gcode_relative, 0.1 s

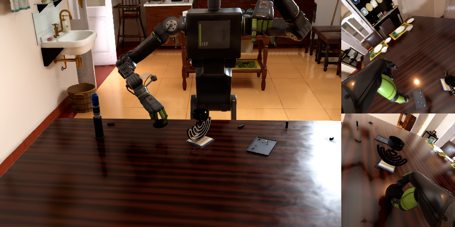R 432 -253 78, -13 14 -98, 66 75 2, 32, tips 15 25 124, 23 72 126, 6 72 125, -11 43 56, -22 42 50. L 546 158 501, -4 -11 -99, -98 17 2, 58, tips 15 3 124, 15 -96 125, 6 -44 74, -10 -40 66, -22 -39 60. Base. Camera 2046 0 828, -91 -11 -40, -11 99 -4

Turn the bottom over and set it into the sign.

T1 G91 G1 X-1.0 Y13.5 Z14.4 A3.0 B4.0 C-3.1 S16.7
T2 G91 G1 X-1.7 Y-4.2 Z-20.8 A-4.3 B0.2 C-4.1 S43.6
T2 M100 (thumb) 0.1 -3.4 -4.6
T2 M100 (index) -0.3 5.1 -6.6
